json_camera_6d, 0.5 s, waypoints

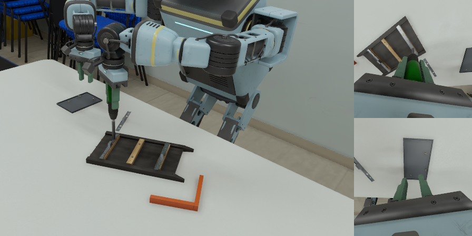R -348 -153 1407, -8 86 50, -92 -26 30, 30. L -199 -48 1138, -9 87 49, -53 -46 72, 31. Base. Camera 1461, 8 -86 -50
{"right": {"position": [-0.348, -0.153, 1.407], "rotation": [-0.388, 0.434, -0.813, -0.918, -0.258, 0.300], "gripper": 0.030}, "left": {"position": [-0.199, -0.048, 1.138], "rotation": [-0.845, 0.193, -0.499, -0.527, -0.458, 0.716], "gripper": 0.031}, "base": [0.000, 0.000, 0.000]}

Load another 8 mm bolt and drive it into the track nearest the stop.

{"right": {"position": [-0.349, -0.152, 1.407], "rotation": [-0.388, 0.434, -0.813, -0.918, -0.257, 0.300], "gripper": 0.029}, "left": {"position": [-0.200, -0.043, 1.142], "rotation": [-0.847, 0.207, -0.490, -0.526, -0.461, 0.715], "gripper": 0.000}, "base": [0.000, 0.000, 0.000]}
